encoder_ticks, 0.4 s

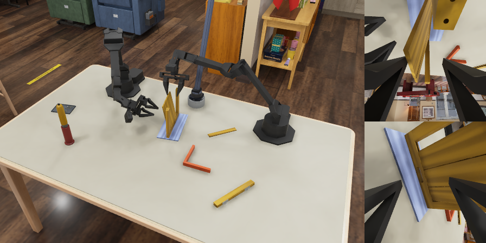R joints 31 17 121 76 67 -25, 275 -125 845, -39 81 -43, 13 51 85, 65. L joints 86 42 40 -37 101 90, 219 -45 945, 58 13 -80, -19 98 3, 48. Camera 1441 582 1843, -71 -33 -62, -43 90 0
2405,2242,3428,2916,2815,1766,65,3023,2531,2503,1630,3200,3070,48

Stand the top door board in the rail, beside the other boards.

2405,2242,3428,2916,2815,1766,65,3035,2308,2823,1667,3020,3026,45
